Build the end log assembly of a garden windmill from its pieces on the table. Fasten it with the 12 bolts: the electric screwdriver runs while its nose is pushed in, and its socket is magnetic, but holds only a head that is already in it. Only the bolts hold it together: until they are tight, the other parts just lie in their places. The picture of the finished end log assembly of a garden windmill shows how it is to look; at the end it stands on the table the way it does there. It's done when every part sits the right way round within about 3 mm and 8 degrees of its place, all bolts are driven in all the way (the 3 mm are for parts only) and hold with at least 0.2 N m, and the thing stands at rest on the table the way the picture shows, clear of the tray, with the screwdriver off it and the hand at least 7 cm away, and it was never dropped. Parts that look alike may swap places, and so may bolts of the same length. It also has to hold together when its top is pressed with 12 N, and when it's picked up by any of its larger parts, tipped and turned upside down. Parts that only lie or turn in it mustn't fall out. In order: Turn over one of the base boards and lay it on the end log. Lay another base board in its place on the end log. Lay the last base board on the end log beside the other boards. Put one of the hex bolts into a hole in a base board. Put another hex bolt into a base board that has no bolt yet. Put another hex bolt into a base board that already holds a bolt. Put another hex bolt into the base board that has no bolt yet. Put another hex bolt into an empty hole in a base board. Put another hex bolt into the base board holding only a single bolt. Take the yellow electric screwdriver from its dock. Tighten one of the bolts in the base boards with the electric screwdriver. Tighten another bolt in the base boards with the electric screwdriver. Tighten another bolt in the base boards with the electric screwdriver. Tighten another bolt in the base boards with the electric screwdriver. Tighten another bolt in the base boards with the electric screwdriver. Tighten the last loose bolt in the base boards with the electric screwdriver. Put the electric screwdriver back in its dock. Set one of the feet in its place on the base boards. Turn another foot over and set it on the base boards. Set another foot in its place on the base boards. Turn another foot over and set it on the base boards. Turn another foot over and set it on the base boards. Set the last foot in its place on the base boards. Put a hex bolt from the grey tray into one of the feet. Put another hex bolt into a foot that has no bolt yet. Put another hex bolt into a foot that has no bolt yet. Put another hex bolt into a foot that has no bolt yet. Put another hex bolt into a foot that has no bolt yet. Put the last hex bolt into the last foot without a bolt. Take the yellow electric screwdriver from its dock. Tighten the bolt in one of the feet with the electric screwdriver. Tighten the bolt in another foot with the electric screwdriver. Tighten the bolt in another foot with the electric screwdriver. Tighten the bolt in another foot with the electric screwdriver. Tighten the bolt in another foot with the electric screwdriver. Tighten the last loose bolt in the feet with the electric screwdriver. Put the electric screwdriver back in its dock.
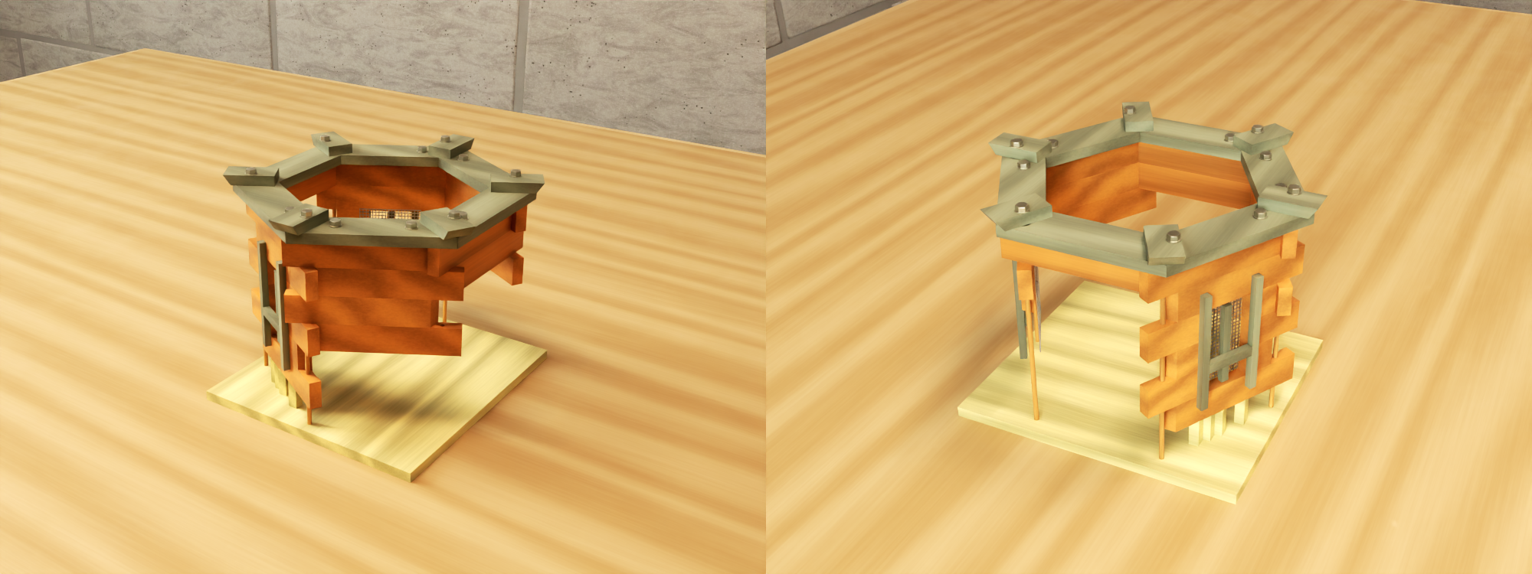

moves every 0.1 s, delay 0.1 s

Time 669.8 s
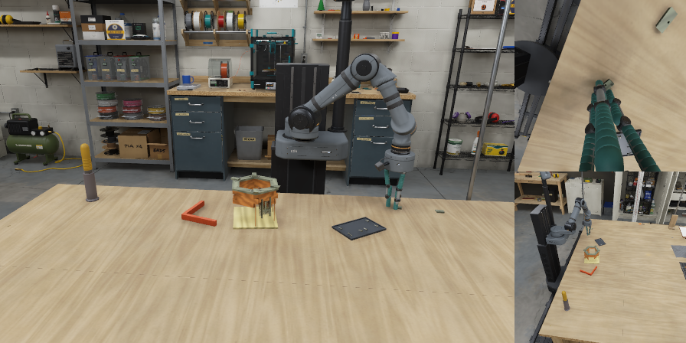C520 R625649574500600500593500462019e592529590

R491483496503496508500
R484488495505494514500
R480492492506492519500
R478494491506491521500
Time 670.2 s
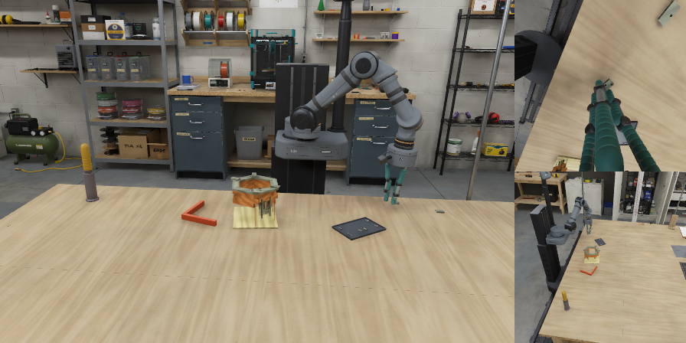C520 R621643573489599504594512467019e593527589

R477495491505491522500
R476495491504491522500
R476496491503491522500
R477496491503491523500
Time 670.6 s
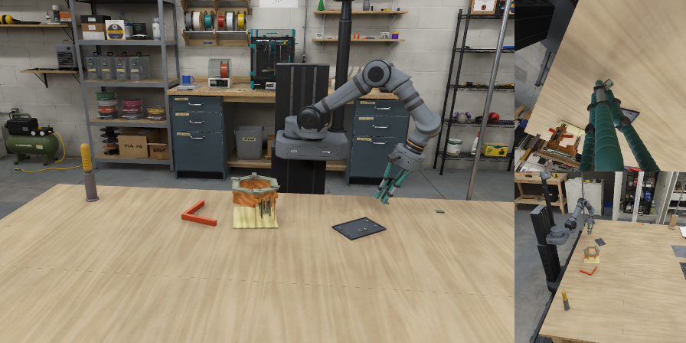C520 R611640569459591509589542481019e604534584

R477497491502491523500
R477497492501491522500
R476498492501491522500
R477499492500491522500
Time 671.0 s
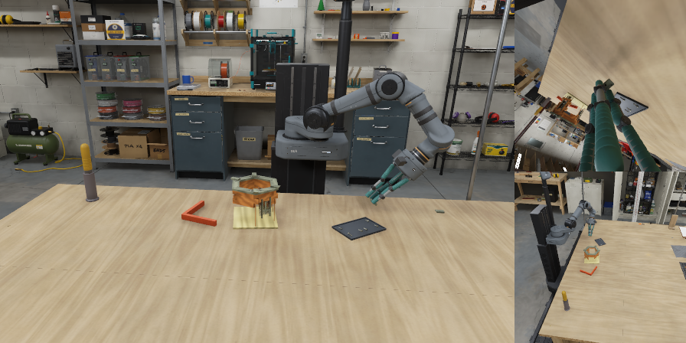C520 R601638566431572506572569494019e615544583

R478503493499491522500
R479507493499491521500
R481509494499492519500
R483509494499493516500
